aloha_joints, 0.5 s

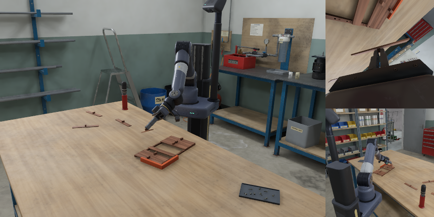R joints -17 56 72 -83 33 -42, 738 82 125, 75 -33 -57, 61 67 42, 7. Torso joints 455. Base. Camera 1920 819 660, -84 -46 -30, -48 88 0
[-0.297, 0.970, 1.257, -1.453, 0.570, -0.726, 0.06, 0.455, 0.000, 0.000, 0.000]

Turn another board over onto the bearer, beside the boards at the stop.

[-0.350, 1.100, 1.172, -1.642, 0.441, -1.112, 0.04, 0.455, 0.000, 0.000, 0.000]
